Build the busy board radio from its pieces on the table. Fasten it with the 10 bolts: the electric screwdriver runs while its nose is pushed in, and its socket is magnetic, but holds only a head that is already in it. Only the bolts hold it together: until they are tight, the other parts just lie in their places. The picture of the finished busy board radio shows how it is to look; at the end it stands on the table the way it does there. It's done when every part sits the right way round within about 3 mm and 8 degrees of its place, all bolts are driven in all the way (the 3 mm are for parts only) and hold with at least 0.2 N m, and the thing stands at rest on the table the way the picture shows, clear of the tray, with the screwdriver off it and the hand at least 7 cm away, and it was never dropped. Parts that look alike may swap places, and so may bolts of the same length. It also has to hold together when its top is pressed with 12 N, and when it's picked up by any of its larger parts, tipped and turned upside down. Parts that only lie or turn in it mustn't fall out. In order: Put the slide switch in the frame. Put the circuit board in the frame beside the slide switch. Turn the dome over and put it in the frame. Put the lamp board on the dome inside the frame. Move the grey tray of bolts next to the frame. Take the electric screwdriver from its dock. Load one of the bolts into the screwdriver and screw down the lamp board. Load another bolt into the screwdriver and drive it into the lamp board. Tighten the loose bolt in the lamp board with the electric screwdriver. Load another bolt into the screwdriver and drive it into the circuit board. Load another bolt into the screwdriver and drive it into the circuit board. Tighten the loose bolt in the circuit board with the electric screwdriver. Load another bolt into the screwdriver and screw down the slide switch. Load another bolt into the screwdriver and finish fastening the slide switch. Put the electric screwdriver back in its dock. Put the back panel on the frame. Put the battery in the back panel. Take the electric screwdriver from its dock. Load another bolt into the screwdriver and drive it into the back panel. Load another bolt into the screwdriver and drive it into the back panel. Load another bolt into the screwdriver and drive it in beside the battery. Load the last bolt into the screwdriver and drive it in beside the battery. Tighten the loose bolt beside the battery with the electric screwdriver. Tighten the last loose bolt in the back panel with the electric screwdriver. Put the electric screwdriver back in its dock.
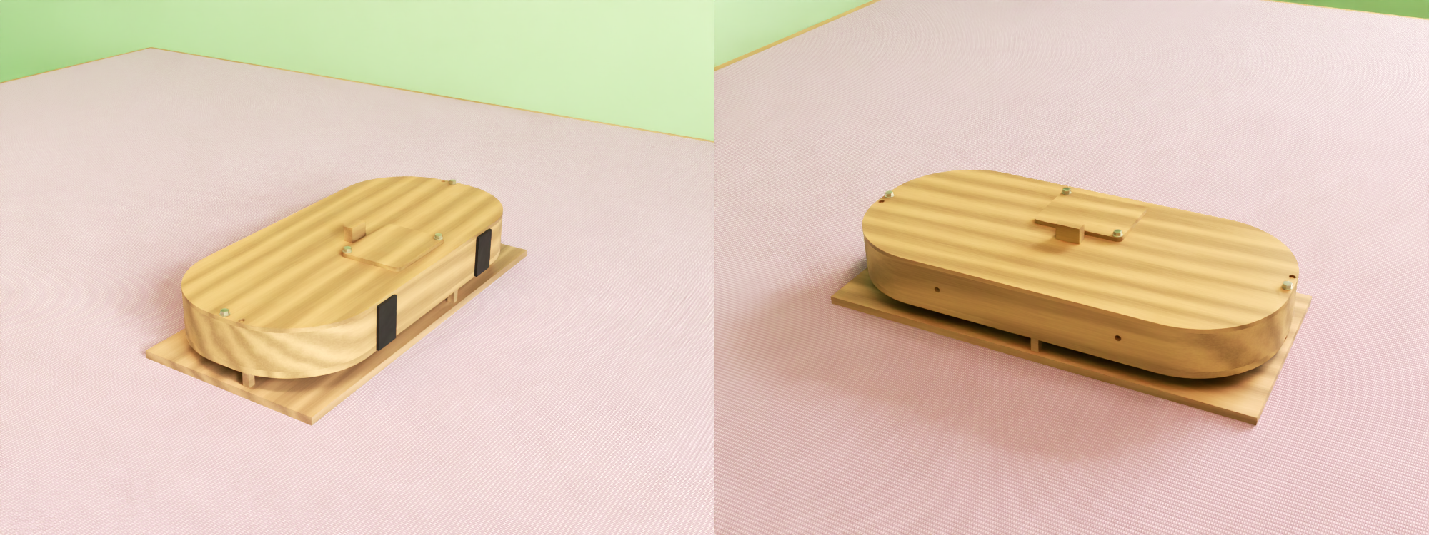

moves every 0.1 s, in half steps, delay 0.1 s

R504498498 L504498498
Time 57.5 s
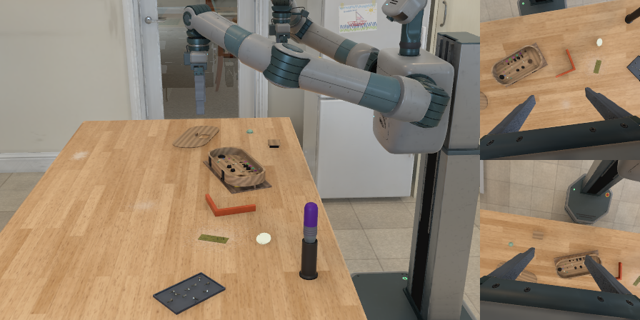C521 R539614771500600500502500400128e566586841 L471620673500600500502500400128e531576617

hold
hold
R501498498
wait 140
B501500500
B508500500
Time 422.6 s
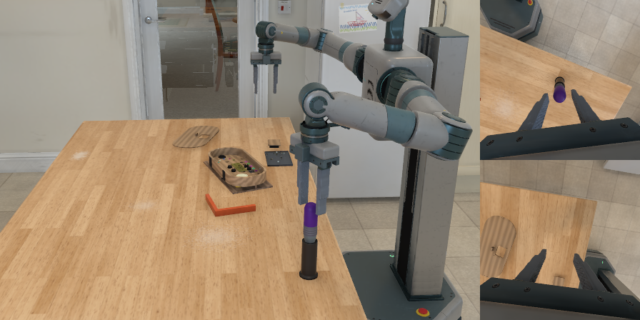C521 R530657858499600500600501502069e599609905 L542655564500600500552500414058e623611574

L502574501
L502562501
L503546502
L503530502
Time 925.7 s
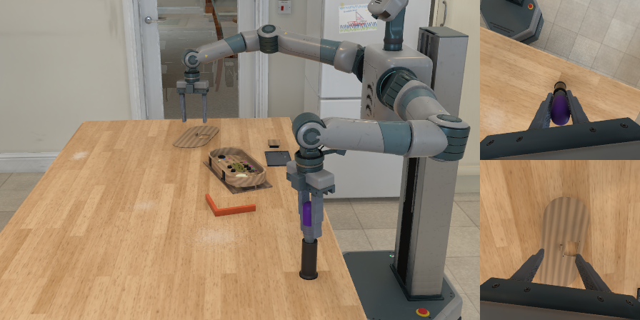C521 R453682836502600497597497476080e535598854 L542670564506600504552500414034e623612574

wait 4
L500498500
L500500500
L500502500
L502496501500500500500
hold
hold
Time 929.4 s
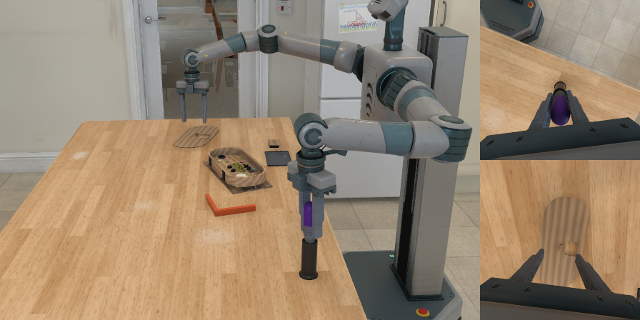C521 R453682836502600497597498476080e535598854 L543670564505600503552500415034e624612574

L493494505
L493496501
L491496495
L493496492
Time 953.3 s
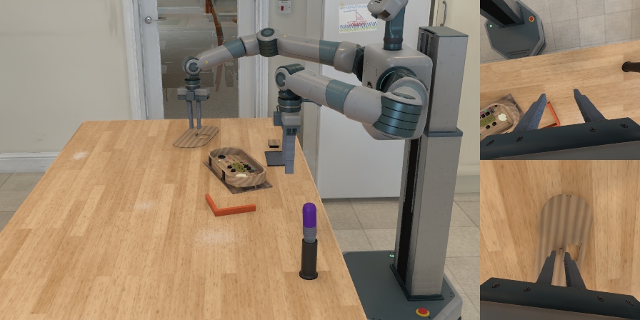C521 R454691837502600497597497474022e534601854 L535657641499600500502500400070e595599581

R505528503499502502500
R504518500
hold
R503502499
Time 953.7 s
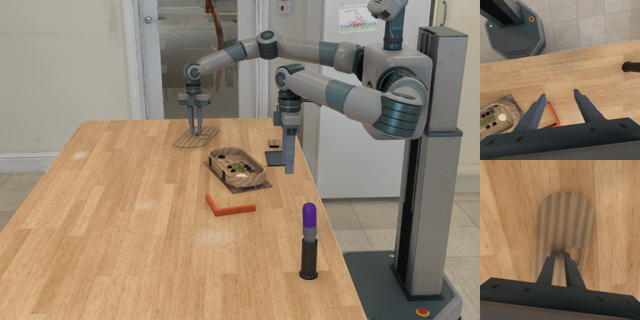C521 R455695837502600497596498473022e534604855 L535657641499600500502500400070e595599581

hold
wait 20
R502500501
R503504499
R503506499
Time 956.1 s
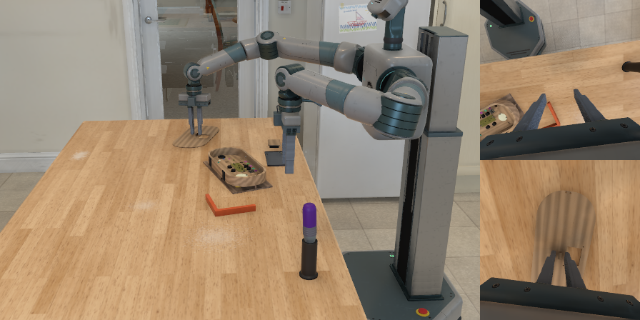C521 R455696837501600497596498473022e534604855 L535657641499600500502500400070e595599581

R503506499
R502506501
R500506500501500498500
R502506501
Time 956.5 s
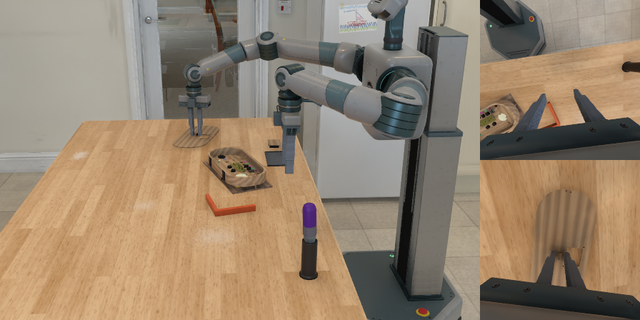C521 R455697837501600497596498473022e534605855 L535657641499600500502500400070e595599581

R503504499
hold
R502498501
hold
R502498501
hold
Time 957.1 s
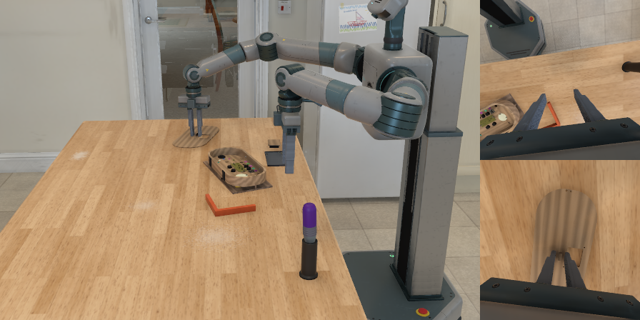C521 R455698837502600498596497473022e534605854 L535657641499600500502500400070e595599581

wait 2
R503498499500500500497
hold
R502498501500500500497
hold
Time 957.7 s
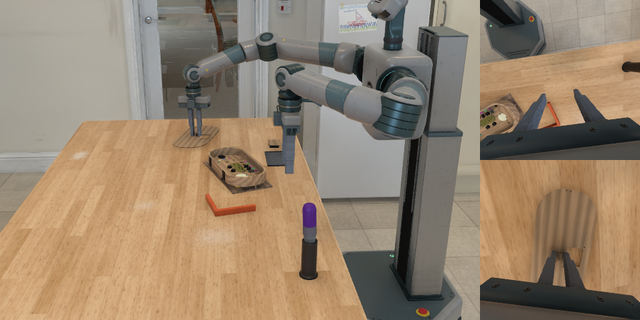C521 R455698836502600498596497473016e534605854 L535657641499600500502500400070e595599581

R502498501499500502497
hold
R502498501500500500497
hold
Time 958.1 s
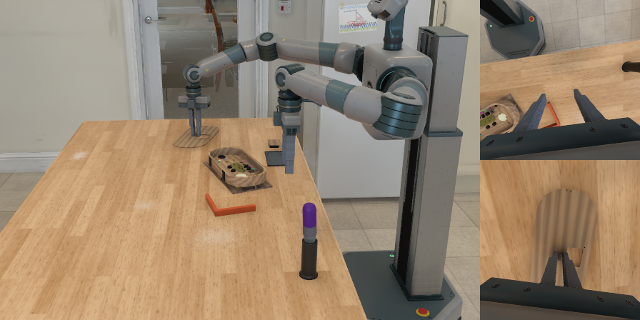C521 R455698836502600497596498473010e534605854 L535657641499600500502500400070e595599581

R502498501500500500497
hold
hold
hold
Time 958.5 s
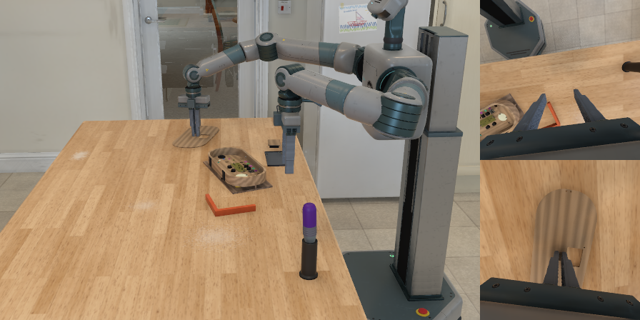C521 R454698837502600498596497473007e534606854 L535657641499600500502500400070e595599581

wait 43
R504498500500500500497
R504496500500500500504
R504492500
R503482499
R502470501
R502456501
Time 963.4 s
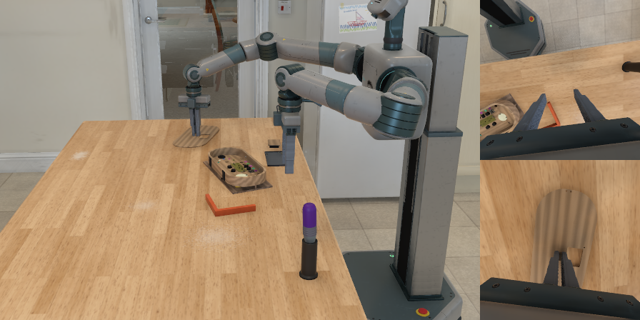C521 R455697836502600498596497473007e534605854 L535657641499600500502500400070e595599581

R502442501
R504430500500498500500
R506424497500496500500
R510430490500486500500
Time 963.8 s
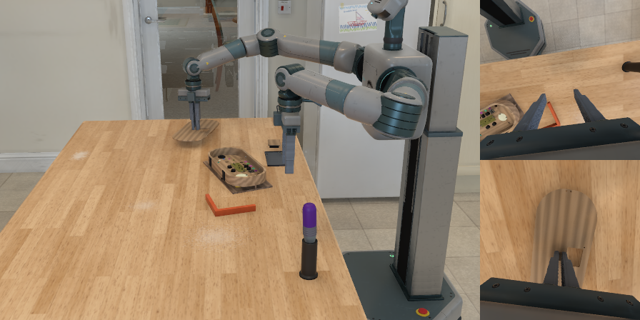C521 R455689836502600498596497474007e535601855 L535657641499600500502500400070e595599581

R518440480500476500500
R526456466500462500500
R533470454499450502500
R539480444497440501500
